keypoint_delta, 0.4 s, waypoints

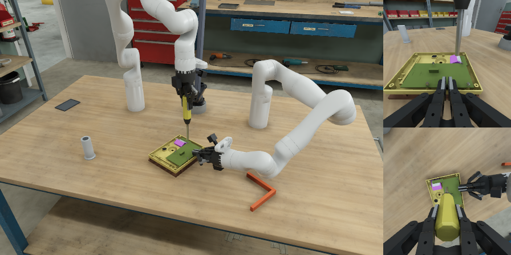R -24 562 1021, 2 100 0, 61 -1 -80, 30. L 19 762 955, -73 30 62, 65 1 76, 4. Camera 812, -1 55 83, 100 1 0

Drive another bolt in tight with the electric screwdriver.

R500501437506500494495500508 L501498502503504502497504495
